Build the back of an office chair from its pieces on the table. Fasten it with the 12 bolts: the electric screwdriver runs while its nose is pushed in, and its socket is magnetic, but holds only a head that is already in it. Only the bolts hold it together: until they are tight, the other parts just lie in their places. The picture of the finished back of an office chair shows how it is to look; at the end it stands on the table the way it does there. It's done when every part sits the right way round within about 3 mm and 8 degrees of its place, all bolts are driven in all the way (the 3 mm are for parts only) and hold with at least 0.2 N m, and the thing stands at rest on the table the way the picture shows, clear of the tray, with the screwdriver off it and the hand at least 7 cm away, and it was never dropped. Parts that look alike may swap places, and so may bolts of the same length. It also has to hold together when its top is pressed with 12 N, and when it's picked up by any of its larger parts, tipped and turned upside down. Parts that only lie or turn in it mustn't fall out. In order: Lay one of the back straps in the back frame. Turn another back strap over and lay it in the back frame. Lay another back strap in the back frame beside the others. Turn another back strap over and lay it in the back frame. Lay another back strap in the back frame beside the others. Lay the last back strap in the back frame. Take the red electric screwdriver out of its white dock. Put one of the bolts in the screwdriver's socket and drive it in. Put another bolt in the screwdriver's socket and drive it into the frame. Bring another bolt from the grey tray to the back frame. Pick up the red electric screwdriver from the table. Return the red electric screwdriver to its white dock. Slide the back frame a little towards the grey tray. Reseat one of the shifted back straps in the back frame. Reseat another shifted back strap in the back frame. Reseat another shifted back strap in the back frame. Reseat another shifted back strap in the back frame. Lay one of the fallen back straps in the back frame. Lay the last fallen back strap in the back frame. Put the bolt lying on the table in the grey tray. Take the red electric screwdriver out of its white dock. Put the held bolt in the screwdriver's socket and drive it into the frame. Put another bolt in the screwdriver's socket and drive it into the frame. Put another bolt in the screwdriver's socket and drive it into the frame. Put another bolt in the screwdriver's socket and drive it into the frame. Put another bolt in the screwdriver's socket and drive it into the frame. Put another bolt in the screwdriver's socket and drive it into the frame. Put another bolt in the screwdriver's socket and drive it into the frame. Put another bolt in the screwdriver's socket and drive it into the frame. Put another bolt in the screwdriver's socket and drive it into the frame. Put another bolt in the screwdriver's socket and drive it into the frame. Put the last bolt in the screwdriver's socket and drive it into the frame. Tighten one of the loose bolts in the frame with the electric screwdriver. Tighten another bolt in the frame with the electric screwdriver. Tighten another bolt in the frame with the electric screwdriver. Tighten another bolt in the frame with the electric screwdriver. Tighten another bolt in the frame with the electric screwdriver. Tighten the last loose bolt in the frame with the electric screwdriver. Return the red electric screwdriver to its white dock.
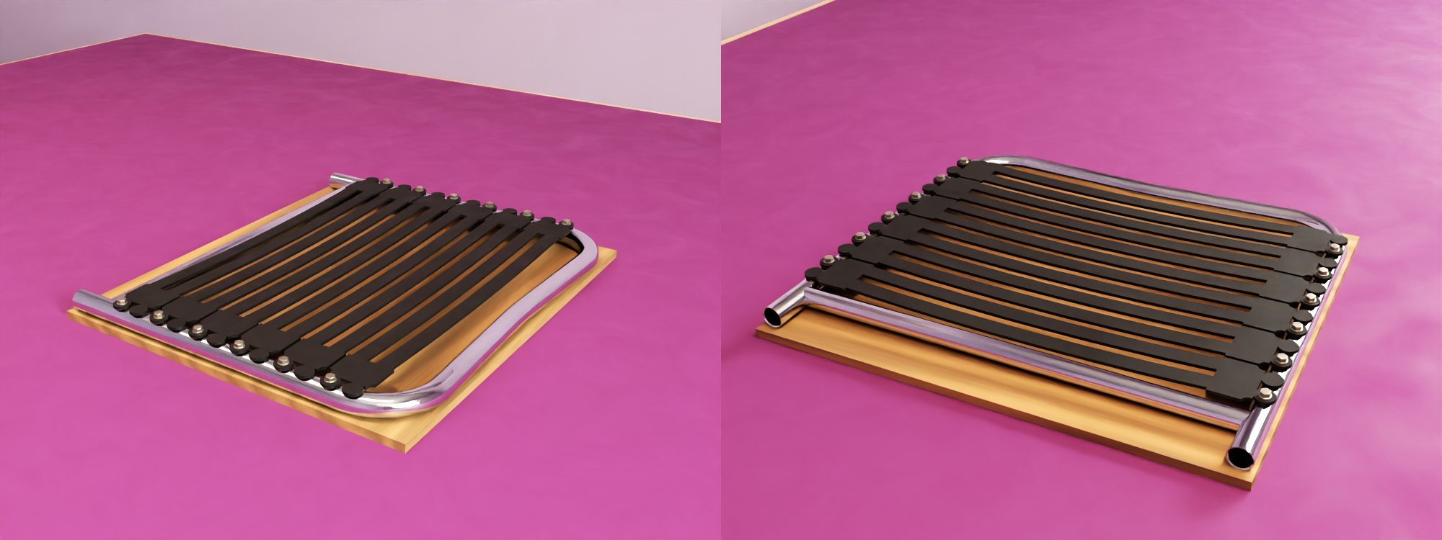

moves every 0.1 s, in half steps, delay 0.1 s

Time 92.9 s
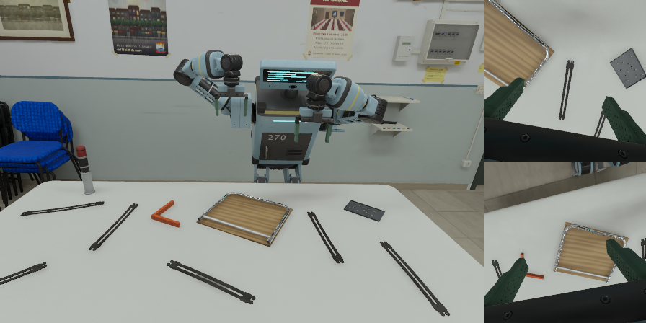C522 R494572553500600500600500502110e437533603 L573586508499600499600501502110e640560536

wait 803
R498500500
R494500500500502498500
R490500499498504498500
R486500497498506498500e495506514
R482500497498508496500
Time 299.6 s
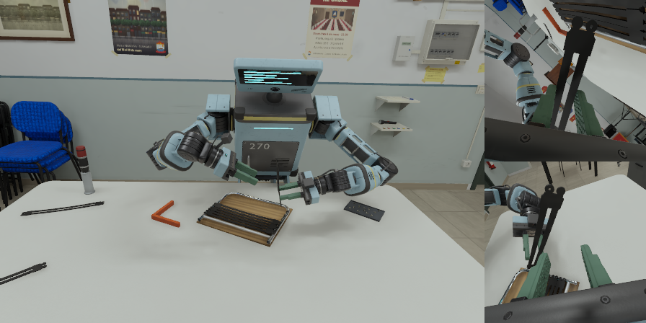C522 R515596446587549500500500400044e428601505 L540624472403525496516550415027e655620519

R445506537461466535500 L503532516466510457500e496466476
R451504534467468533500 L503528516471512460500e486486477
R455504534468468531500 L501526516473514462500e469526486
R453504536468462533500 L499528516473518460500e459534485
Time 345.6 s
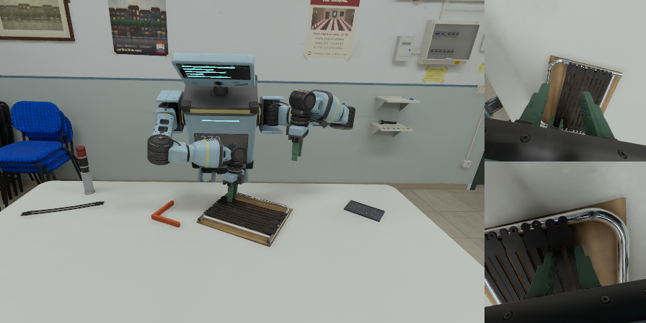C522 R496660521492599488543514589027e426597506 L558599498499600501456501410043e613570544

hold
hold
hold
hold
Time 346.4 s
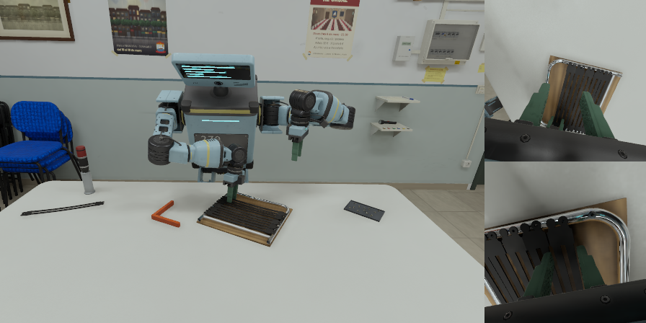C522 R496660521491599488543514589033e427597506 L558599498499600501456501410043e613570544

hold
hold
hold
hold
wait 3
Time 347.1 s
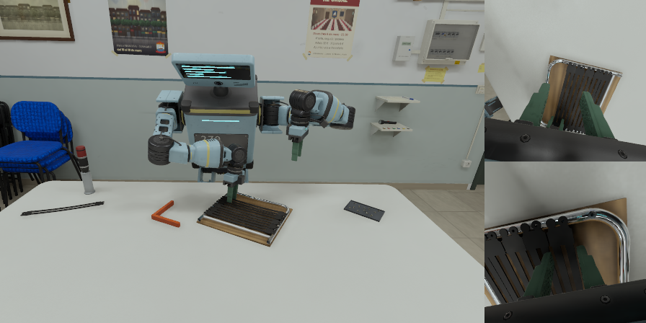C522 R496660521491599488543514589033e427597506 L558599498499600501456501410043e613570544

hold
hold
hold
hold
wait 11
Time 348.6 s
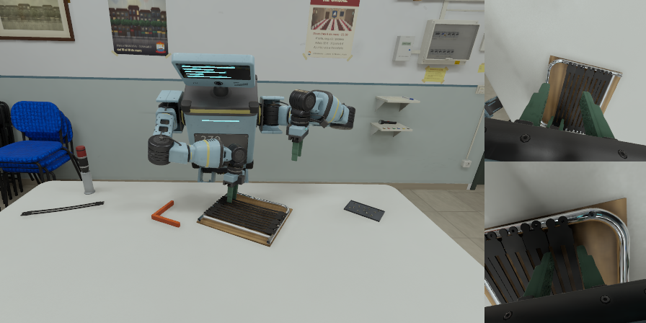C522 R496660521491599488543514589033e427597506 L558599498499600501456501410043e613570544

hold
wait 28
R500498502
R500492502
R500482502
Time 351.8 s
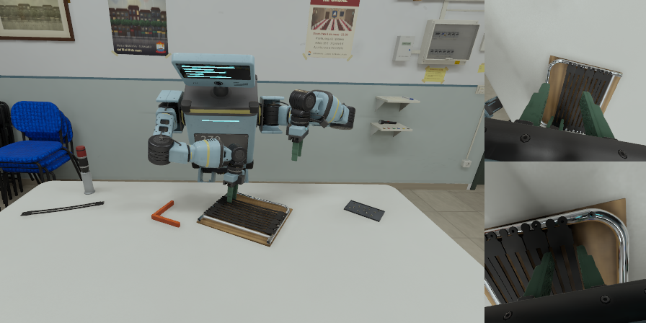C522 R496660521491599489543514589033e427597506 L558599498499600501456501410043e613570544

R500476502
R500470502
R500468500
R500472500
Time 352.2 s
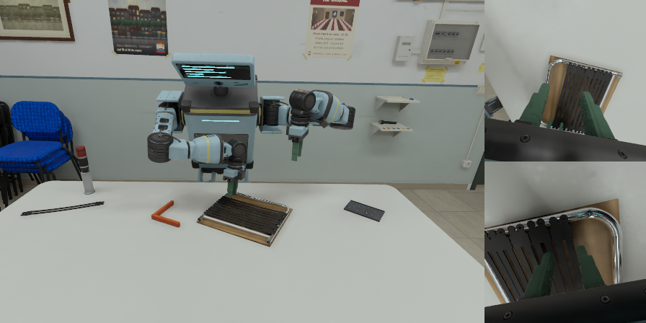C522 R496654521491599488543514589033e427594506 L558599498499600501456501410043e613570544

R500478500
R502486500
hold
hold
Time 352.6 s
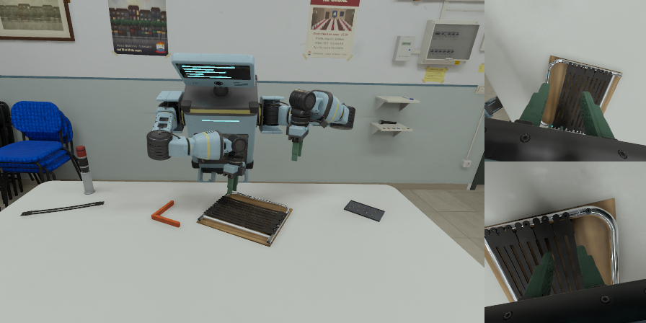C522 R496650521491599488543514589033e427592505 L558599498499600501456501410043e613570544

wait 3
B493500500
B481500500
B467500500
B455500500
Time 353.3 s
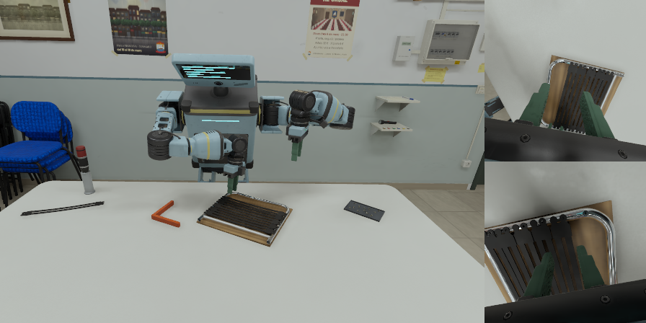C522 R496651524491599489543514589033e427592509 L558600500499600502456501410043e613570548

B446499500
B441499501
B441500501
B444500500
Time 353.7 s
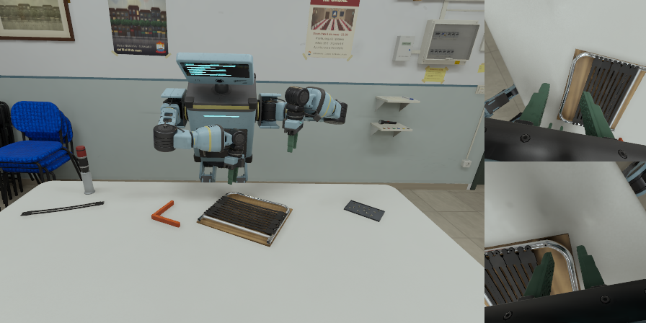C522 R495650547491599489543514589033e426592531 L557599524499600501456501410043e613570570

B451500500
B461500500
B474500500
R500502494 B488500500
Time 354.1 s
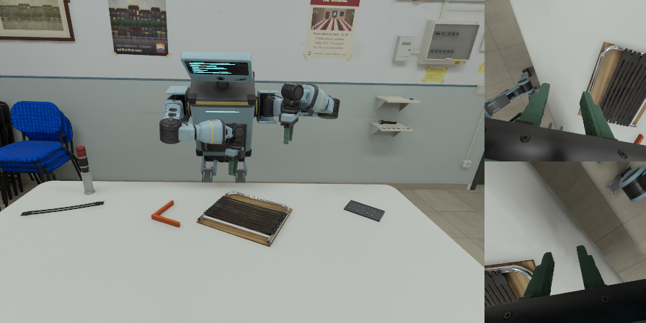C522 R495650570491599488543514589033e426592554 L557599547499600501456500410043e613570593

hold
hold
hold
hold
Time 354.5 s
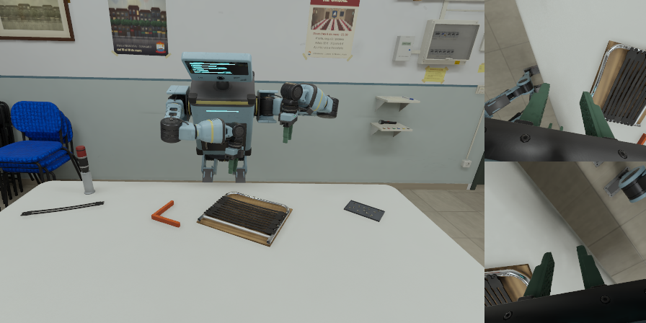C522 R495650572491599489543514589033e426591557 L557599549499600501456501410043e613570596

hold
hold
hold
hold
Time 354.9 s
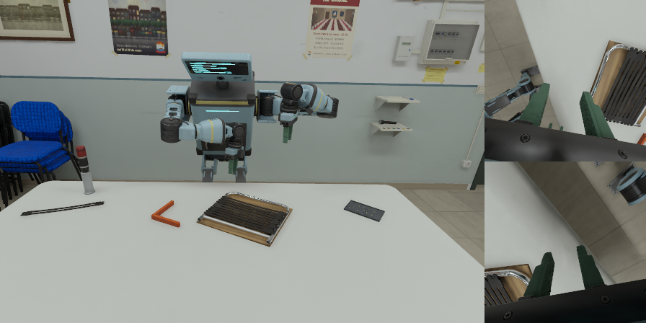C522 R495650572491599488543514589033e426591556 L557599549499600501456501410043e612570596

hold
hold
hold
R498500498500500500511
R490500495500506500500
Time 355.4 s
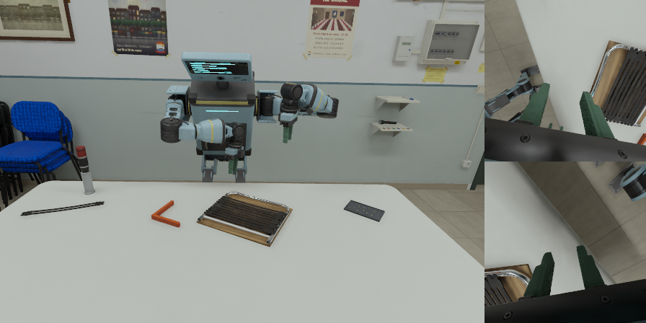C522 R495650573491599489543514589033e426592557 L557599549499600501456501410043e612570596

R477500490500512498500
R459500483500520498500
R440500477498528498500
R423502470498534496500
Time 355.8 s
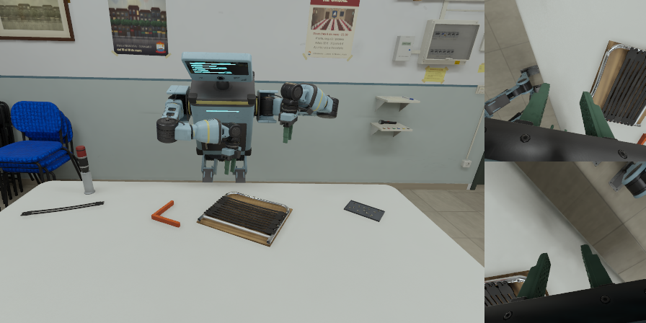C522 R490650570491599489551514585044e420592556 L557599549499600501456500410043e613570596

R413502465498540496500
R409500463498544496500
R409498463498544496500
R409500463498542496500
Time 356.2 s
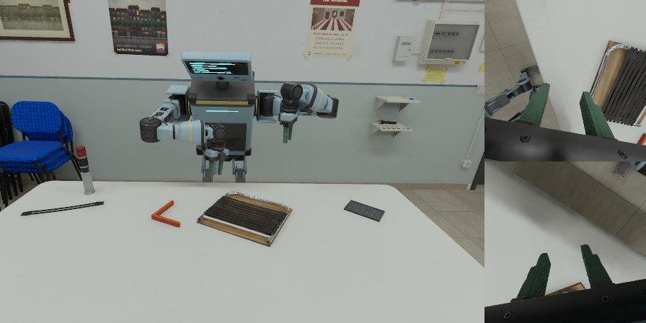C522 R472650563491599490574514566044e400592558 L557599549499600501456500410043e613570596

R409504463498542496500
R407506465498544498500
R405506465498544498500
R405504465498544496500
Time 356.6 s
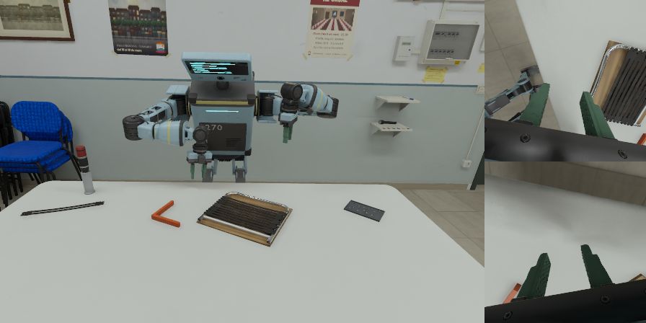C522 R452651555491599491592512537044e380592565 L557599549499600501456500410043e612570596

R405502465498542496500
R403500466498542498500
R405500465498544498500
R407504465498544498500
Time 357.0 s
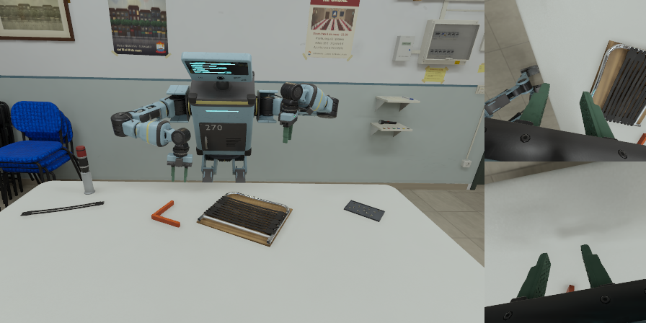C522 R430651547491599493599510505044e363591576 L557599549499600501456500410043e613570596

R409506467498542498500
R409506467496544498500
R407504465496544498500e467488539
R407502463496544498500
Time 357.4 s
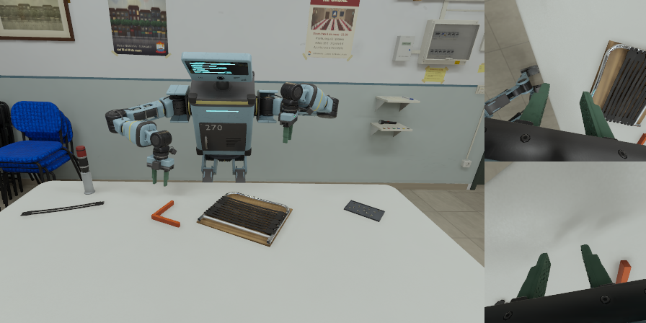C522 R410652539490599494595508471044e353590586 L557599549499600501456500410043e613570596

R407500461496542498500
R405500461498542498500
R405498463498544498500
R407498465496544498500
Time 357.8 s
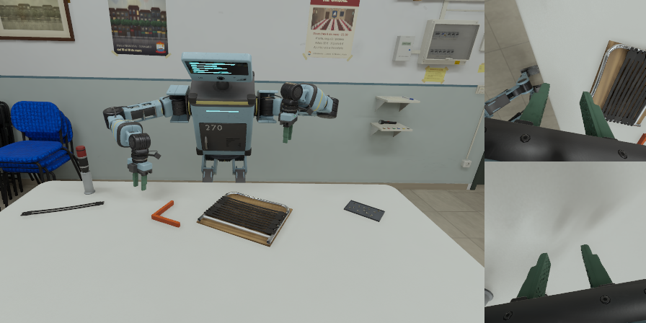C522 R389653530490599495581505441044e347588593 L557599549499600501456500410043e612571596

R411500469496542500500
R411500469496542500500
R413502467496542500500
R419502470496538500500e503494492
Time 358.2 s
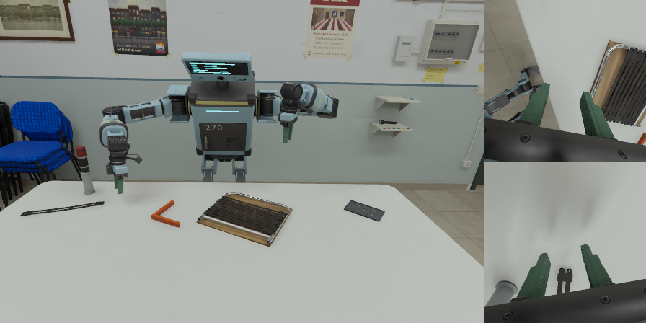C522 R369652522490599496557503418044e346588596 L557599549499600501456500410043e612571596

R434502473496532500500
R452500478498522500500
R469502486498514500500
R486500495
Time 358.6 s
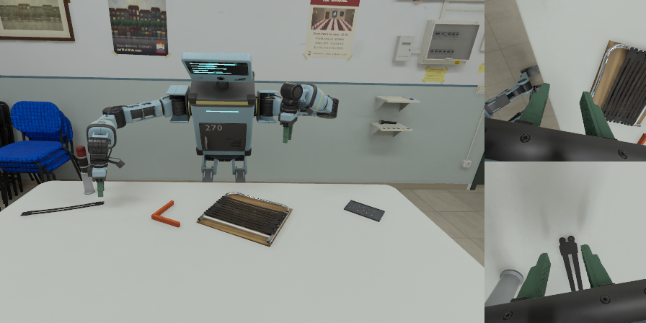C522 R354653516489599497535501406044e347588593 L557599549499600501456500410043e612571596

hold
R500498500500500500500
R500500498
hold
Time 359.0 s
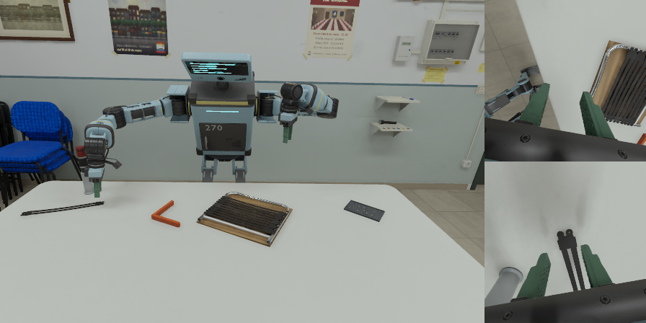C522 R352653516489599497533500405044e347588593 L557599549499600501456500410043e612571596

hold
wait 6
R496504498
R492510497
R488520495
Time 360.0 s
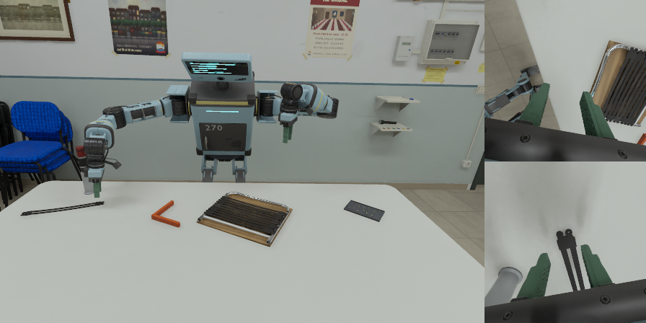C522 R352653515489599497533500405044e347588593 L557599549499600501456500410043e612571596

R481526493
R477532492
R477534490
R481528491
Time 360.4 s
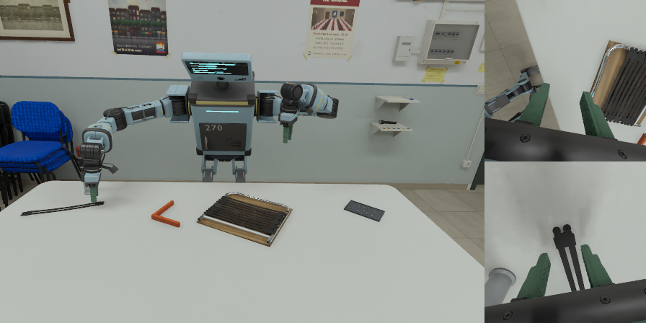C522 R348659514489599497533500405044e349590591 L557599549499600501456500410043e612571596

R488522495
R494514498
R498508498
hold
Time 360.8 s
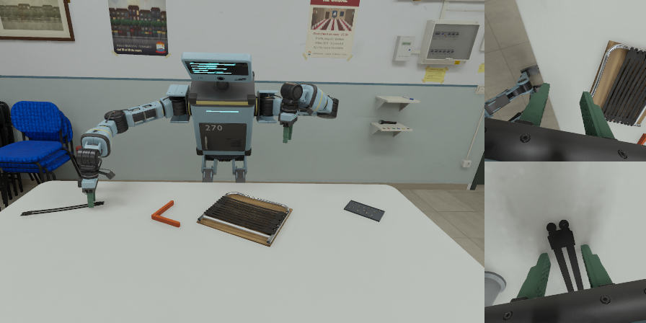C522 R345664512489599497533500405044e350592590 L557599549499600501456501410043e612571596

hold
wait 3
R500500500500500500496
hold
R500500500500500500496
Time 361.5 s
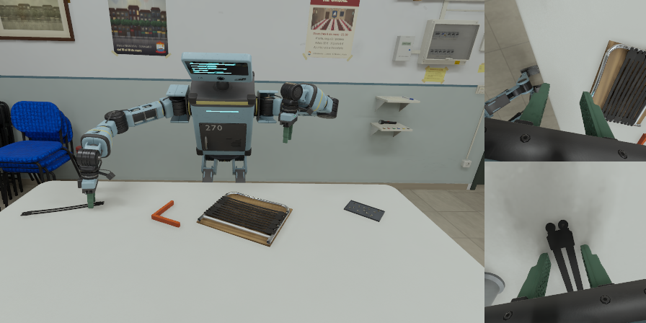C522 R345664512489599497533500405040e351592590 L557599549499600501456501410043e612571596

R500500500500500500496
hold
R500500500500500500496
hold
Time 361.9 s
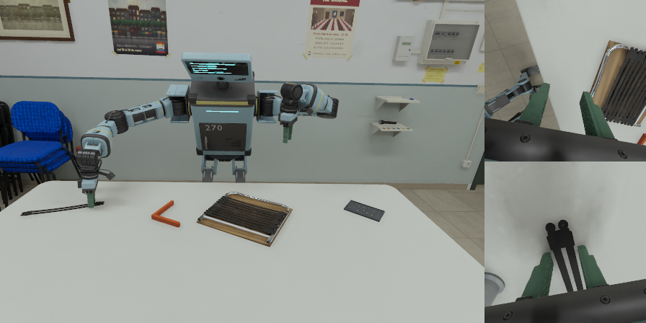C522 R345664512489599497533500405032e351592590 L557599549499600501456501410043e612571596

R500500500500500500496
hold
R500500500500500500496
hold
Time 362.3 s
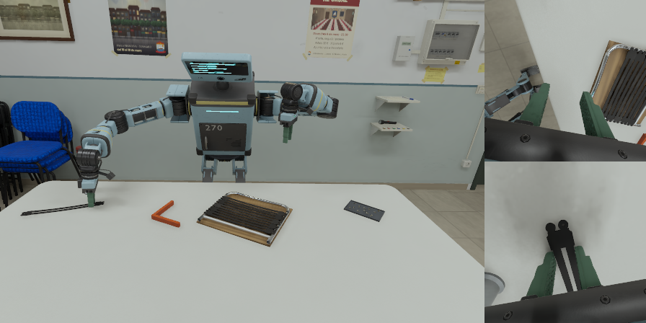C522 R345664512489599497533500405028e351592590 L557599549499600501456501410043e612571596

R500500500500500500496
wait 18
R500498498500500500490
R498492498
R500482498500496500500
R504466500500490500500
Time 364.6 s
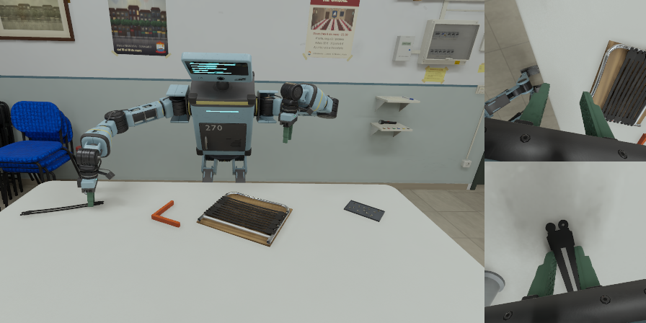C522 R345663512489599497533500406027e351592589 L557599549499600501456501410043e612571596

R512454503502484500500
R527454506502476500500
R545458506502468500500
R565472509502462500500
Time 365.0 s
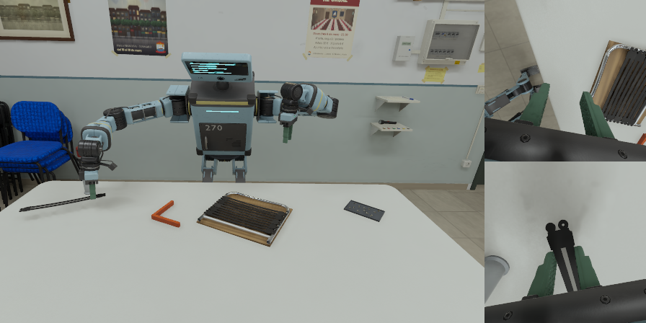C522 R349654513490599496547501412027e349589591 L557599549499600501456501410043e612571596

R583486507502458498500
R593494509502458498500
R597496508502458500500
R601500510502456500500e511496485
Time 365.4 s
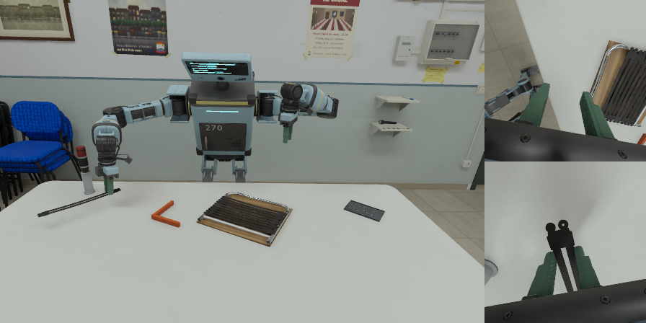C522 R368650515492599494572501431027e348588592 L557599549499600501456501410043e612571596

R601502512500456500500
R597500514500458500500
R595500514502458500500
R593500511500458500500
